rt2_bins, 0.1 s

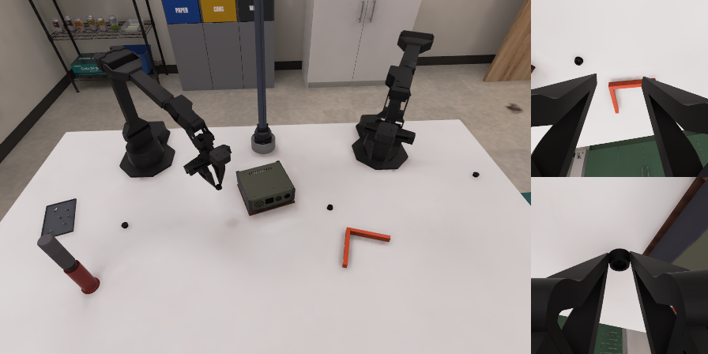R 315 -150 115, 25 21 -94, -67 74 -1, 18. L 304 349 188, 23 -11 -97, 45 89 0, 40. Camera 974 6 810, -70 0 -71, 2 100 -2

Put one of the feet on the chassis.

0 115 140 131 129 128 144 196 128 128 128 128 128 128 101
